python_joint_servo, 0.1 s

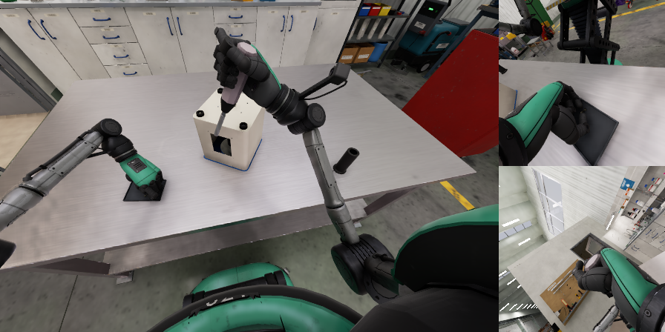R joints 17 12 -8 121 112 -42 19, 434 -23 403, -27 89 36, 92 13 37, 0, tips 36 66 101, 20 36 70, 5 35 71, -9 30 68, -21 28 67. L joints 57 37 -54 68 90 -106 -104, 449 238 -1, -15 13 -98, 68 73 0, 4, tips 17 -34 106, 18 -61 108, 6 -43 74, -10 -40 66, -22 -39 59. Torso joints 228. Base. Camera 139 -18 509, 57 -15 -81, -22 -98 3
right.servo_j([0.305, 0.204, -0.144, 2.113, 1.952, -0.729, 0.325])
right.gripper.move(0.000)
right.move_thumb(0.036, 0.066, 0.101)
right.move_index(0.020, 0.036, 0.070)
right.move_middle(0.005, 0.035, 0.071)
right.move_ring(-0.009, 0.030, 0.068)
right.move_little(-0.021, 0.028, 0.067)
left.servo_j([0.990, 0.646, -0.945, 1.185, 1.565, -1.859, -1.809])
left.gripper.move(0.004)
left.move_thumb(0.017, -0.034, 0.106)
left.move_index(0.018, -0.061, 0.108)
left.move_middle(0.006, -0.043, 0.074)
left.move_ring(-0.010, -0.040, 0.066)
left.move_little(-0.022, -0.039, 0.059)
torso.move(0.228)
base.move(0.000, 0.000, 0.000)

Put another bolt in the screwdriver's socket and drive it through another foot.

right.servo_j([0.309, 0.207, -0.146, 2.112, 1.949, -0.729, 0.327])
right.move_thumb(0.034, 0.072, 0.098)
right.move_index(0.022, 0.042, 0.052)
right.move_middle(0.005, 0.042, 0.056)
right.move_ring(-0.010, 0.040, 0.048)
right.move_little(-0.023, 0.040, 0.047)
left.servo_j([0.986, 0.642, -0.948, 1.175, 1.560, -1.852, -1.818])
left.move_thumb(0.017, -0.034, 0.107)
left.move_index(0.019, -0.061, 0.108)
left.move_middle(0.007, -0.043, 0.074)
left.move_ring(-0.010, -0.039, 0.065)
left.move_little(-0.021, -0.040, 0.060)
